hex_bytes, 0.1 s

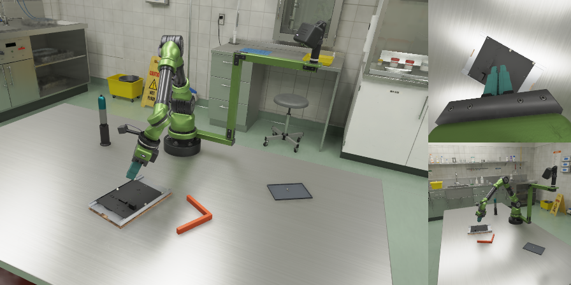R -232 591 920, -42 91 -3, -8 0 100, 6. Camera 703, 3 44 90, 100 -7 0

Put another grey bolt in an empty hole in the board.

8E279688A7EF70E857F26
